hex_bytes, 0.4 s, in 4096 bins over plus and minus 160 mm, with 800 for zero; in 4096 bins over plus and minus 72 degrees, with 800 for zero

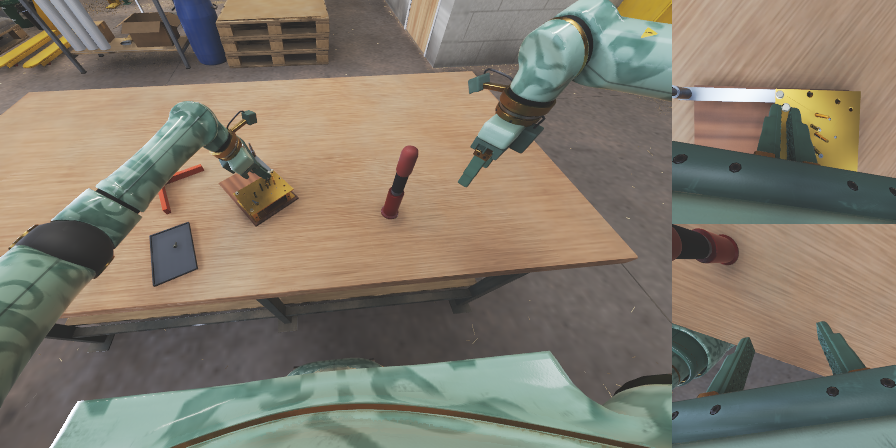R 287 327 340, 0 100 1, 74 0 68, 70. L -201 453 458, 36 90 25, 53 2 -85, 8. Base. Camera 510, 0 84 54, 100 0 0

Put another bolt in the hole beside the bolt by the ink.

8008008008008008005D18077FF7FE8057F6803CA0800800800
